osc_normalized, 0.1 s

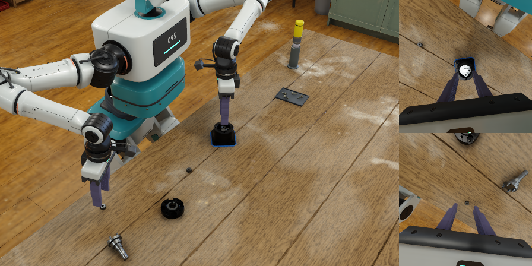R 191 -474 55, -13 -2 -99, 30 -95 -2, 50. L 358 -22 96, 0 0 -100, -51 86 0, 44. Base. Camera 850 -1059 982, -38 67 -64, 87 49 0

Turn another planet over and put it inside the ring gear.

[0.001, -0.004, -0.041, -0.013, 0.001, -0.061, 0.22, 0.000, 0.000, 0.000, 0.000, 0.000, 0.000, 0.31, 0.000, 0.000, 0.000]
